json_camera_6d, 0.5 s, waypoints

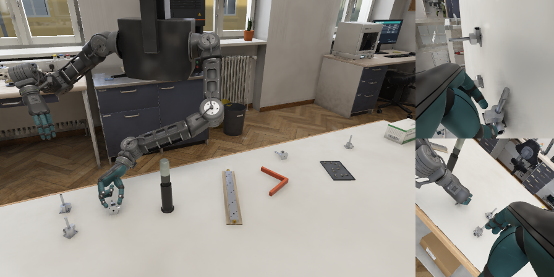R -616 -35 1023, -2 89 46, 64 37 -68, 96, tips 15 -12 123, 21 106 124, 4 106 125, -13 107 122. L -343 231 956, 30 86 -42, 93 -16 34, 17, tips 15 -24 124, 15 -69 126, 6 -44 74, -10 -41 66. Base. Camera 685, 1 -89 -46
{"right": {"position": [-0.616, -0.035, 1.023], "rotation": [0.771, -0.285, 0.570, 0.637, 0.365, -0.679], "gripper": 0.096, "thumb": [0.015, -0.012, 0.123], "index": [0.021, 0.106, 0.124], "middle": [0.004, 0.106, 0.125], "ring": [-0.013, 0.107, 0.122]}, "left": {"position": [-0.343, 0.231, 0.956], "rotation": [-0.224, 0.492, 0.841, 0.926, -0.161, 0.340], "gripper": 0.017, "thumb": [0.015, -0.024, 0.124], "index": [0.015, -0.069, 0.126], "middle": [0.006, -0.044, 0.074], "ring": [-0.010, -0.041, 0.066]}, "base": [0.000, 0.000, 0.000]}

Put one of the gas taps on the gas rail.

{"right": {"position": [-0.616, -0.035, 1.023], "rotation": [0.771, -0.285, 0.570, 0.637, 0.366, -0.679], "gripper": 0.096, "thumb": [0.015, -0.012, 0.123], "index": [0.021, 0.106, 0.124], "middle": [0.004, 0.106, 0.125], "ring": [-0.013, 0.107, 0.122]}, "left": {"position": [-0.343, 0.231, 0.955], "rotation": [-0.224, 0.492, 0.842, 0.926, -0.161, 0.341], "gripper": 0.008, "thumb": [0.015, -0.029, 0.124], "index": [0.015, -0.061, 0.126], "middle": [0.007, -0.044, 0.074], "ring": [-0.010, -0.041, 0.066]}, "base": [0.000, 0.000, 0.000]}
